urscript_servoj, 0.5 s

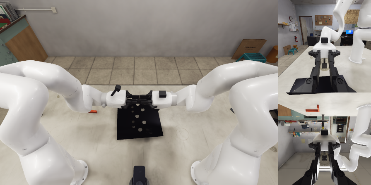R joints 55 7 -44 149 102 90 27, 387 -24 214, -1 100 0, -100 -1 0, 26. L joints 47 7 -37 149 101 90 26, 387 29 214, 0 -100 1, -100 0 0, 24. Camera -82 0 806, 66 0 -75, 0 -100 0
servoj([0.9597, 0.1282, -0.7707, 2.5919, 1.7818, 1.5678, 0.4635]) # right
rq_move(181) # right
servoj([0.8264, 0.1200, -0.6531, 2.5956, 1.7629, 1.5671, 0.4546]) # left
rq_move(185) # left

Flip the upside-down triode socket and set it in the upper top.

rq_move(143) # right
rq_move(216) # left
